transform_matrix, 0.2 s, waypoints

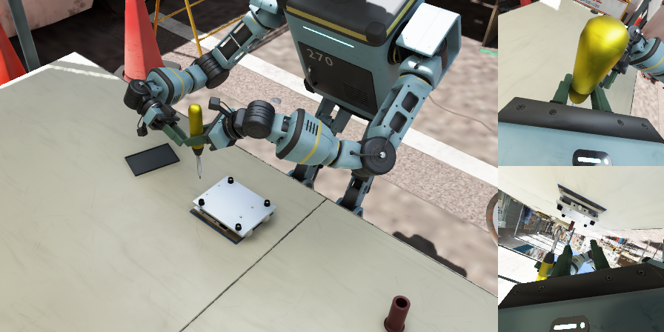R 542 -212 128, 2 94 -34, -80 -19 -57, 35. L 604 -94 244, 30 -81 -51, -94 -34 0, 35. Base. Camera 1340 746 1136, -56 -49 -67, -66 75 0
right matrix: 0.602 -0.799 0.017 0.542 -0.281 -0.192 0.940 -0.212 -0.748 -0.570 -0.340 0.128; gripper: 0.035
left matrix: 0.174 -0.939 0.298 0.604 -0.478 -0.345 -0.808 -0.094 0.861 -0.002 -0.508 0.244; gripper: 0.035
base: 0.000 0.000 0.000

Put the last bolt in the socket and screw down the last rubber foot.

right matrix: 0.846 -0.518 0.121 0.535 -0.344 -0.359 0.868 -0.221 -0.406 -0.776 -0.482 0.134
left matrix: 0.173 -0.938 0.300 0.626 -0.477 -0.346 -0.808 -0.072 0.862 -0.004 -0.507 0.227; gripper: 0.025
